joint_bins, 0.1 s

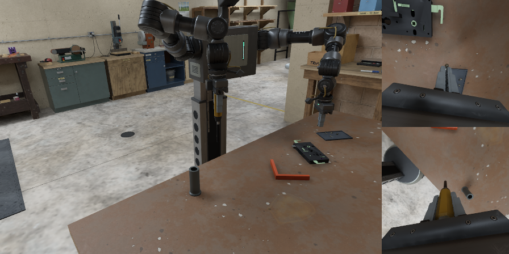R joints 122 41 -121 112 -73 18 83, 492 -320 298, 0 0 -100, 96 -28 0, 28. L joints 97 34 -127 100 -57 0 -148, 509 291 97, 0 1 -100, -85 53 0, 3. Torso joints 764. Base. Camera 1298 -833 624, -83 40 -39, 45 89 -5

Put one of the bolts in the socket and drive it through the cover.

126 121 130 123 129 129 126 0 129 135 127 133 128 126 130 0 128 128 128 136
